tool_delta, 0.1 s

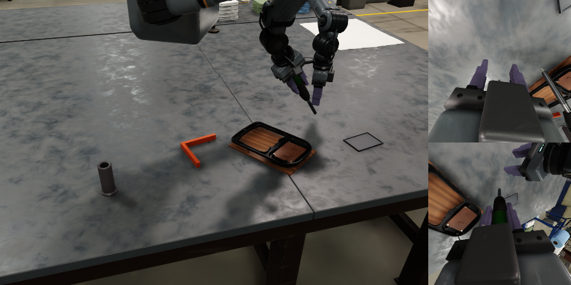R 283 550 1149, 51 82 25, 72 -57 39, 31. L 388 666 1283, 1 100 0, -33 0 -94, 50. Base. Camera 758, 0 56 83, 100 0 0

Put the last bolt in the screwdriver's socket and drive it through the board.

R486519508507498505469 L500500500 B500500500
